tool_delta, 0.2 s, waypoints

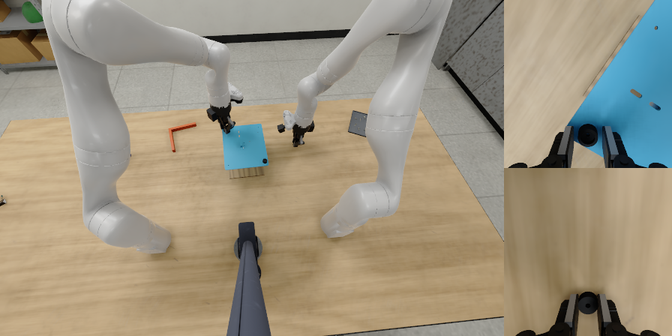R 201 778 557, 0 100 0, -8 0 100, 17. L -112 669 551, 0 100 0, 65 0 -76, 26. Camera 807, 0 88 47, 100 0 0

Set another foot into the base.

R507504457500515500494 L503496446500500501503
